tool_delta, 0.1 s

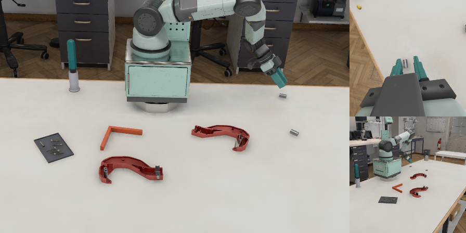R 518 1010 1796, 63 73 -26, -38 0 -93, 32. Camera 1091, 3 56 83, 100 -5 0

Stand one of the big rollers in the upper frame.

R488487517500503500505
